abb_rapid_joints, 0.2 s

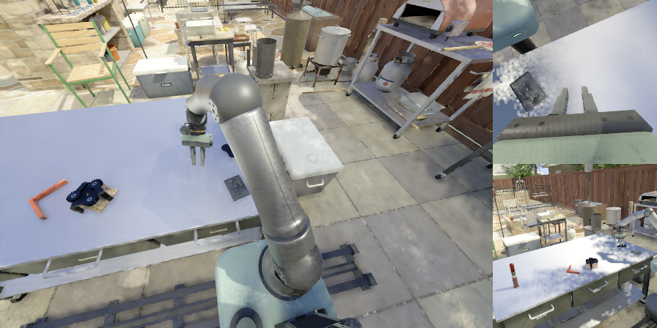R joints -20 36 -2 88 21 82 32, 470 229 116, -51 19 -84, 36 93 -1, 25. Torso joints 406. Base. Head -13 52. Camera 6 133 651, 60 -14 -79, -23 -97 0
MoveAbsJ [-20.0,36.5,-1.5,88.5,21.1,82.0,32.0], vmax, fine, tool0;
g_MoveTo 25.3;
Set_torso [406.3];
Set_base [0.0,0.0,0.0];
Set_head [-13.4,51.7];

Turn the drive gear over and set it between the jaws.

MoveAbsJ [-20.0,36.6,-1.5,88.4,21.0,82.0,32.1], vmax, fine, tool0;
Set_base [-2.2,-49.5,0.1];
